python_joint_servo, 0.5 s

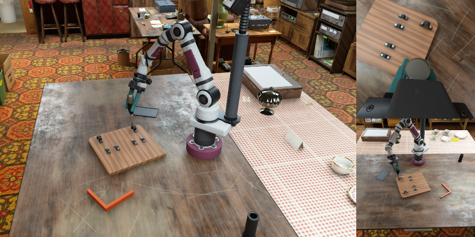R joints 96 26 113 27 56 -132, 79 -380 146, 49 -8 -87, -17 -99 0, 32. Camera 1142 506 932, -74 -42 -52, -51 86 3
arm.servo_j([1.680, 0.446, 1.976, 0.470, 0.978, -2.300])
arm.gripper.move(0.032)

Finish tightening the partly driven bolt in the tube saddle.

arm.servo_j([1.680, 0.421, 1.973, 0.450, 1.000, -2.285])
arm.gripper.move(0.000)
